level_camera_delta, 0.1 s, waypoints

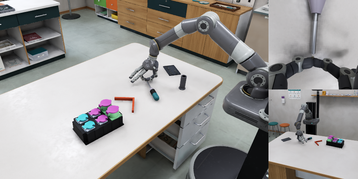R 97 894 1404, -20 98 -6, -94 -21 -27, 0, tips 0 -11 158, 30 117 164, 0 6 160, -30 112 166. Base. Camera 915, 1 57 82, 100 -1 0

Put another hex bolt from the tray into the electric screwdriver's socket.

R501499499t500502498i500500500m500499500r500501500
